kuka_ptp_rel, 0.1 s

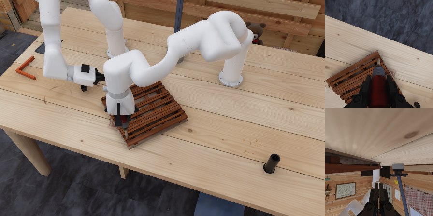R joints -57 28 38 133 28 80 -152, 342 -265 85, -45 81 -37, -88 -48 1, 2. L joints 10 46 40 65 -28 78 66, 611 -30 199, 2 0 -100, 33 -94 1, 32. Camera 1209 348 1122, -59 -21 -78, -32 95 -1

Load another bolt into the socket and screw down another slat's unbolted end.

R: GRIP(0.0)
L: GRIP(0.0)
